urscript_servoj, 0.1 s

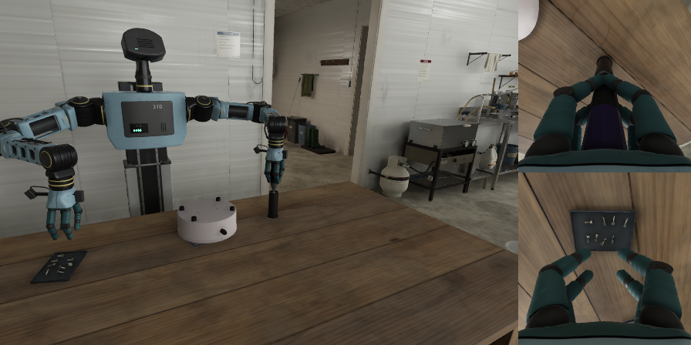R joints 68 57 -74 98 -105 91 55, 483 -295 878, -2 -7 -100, -96 27 0, 36, tips 19 -26 131, 19 26 131, -19 26 131, -19 -26 131. L joints 53 83 -56 105 -95 89 151, 424 426 922, 0 0 -100, -65 76 0, 0, tips 20 4 130, 19 -8 132, -19 -7 131, -19 8 132. Torso joints 685. Base. Camera 1442 -149 1320, -85 42 -30, 44 90 2
servoj([1.1793, 1.0000, -1.2972, 1.7090, -1.8269, 1.5942, 0.9560]) # right
rq_move(173) # right
set_thumb([0.019, -0.026, 0.131]) # right
set_index([0.019, 0.026, 0.131]) # right
set_middle([-0.019, 0.026, 0.131]) # right
set_ring([-0.019, -0.026, 0.131]) # right
servoj([0.9288, 1.4477, -0.9700, 1.8301, -1.6548, 1.5517, 2.6341]) # left
rq_move(255) # left
set_thumb([0.020, 0.004, 0.130]) # left
set_index([0.019, -0.008, 0.132]) # left
set_middle([-0.019, -0.007, 0.131]) # left
set_ring([-0.019, 0.008, 0.132]) # left
set_torso([0.685])
set_base([0.000, 0.000, 0.0000])

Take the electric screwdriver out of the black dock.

set_ring([-0.019, -0.025, 0.131]) # right
servoj([1.0041, 1.4432, -0.9060, 1.8300, -1.6128, 1.6868, 2.6344]) # left
set_thumb([0.019, -0.017, 0.117]) # left
set_index([0.019, 0.027, 0.107]) # left
set_middle([-0.019, 0.026, 0.108]) # left
set_ring([-0.019, -0.026, 0.108]) # left
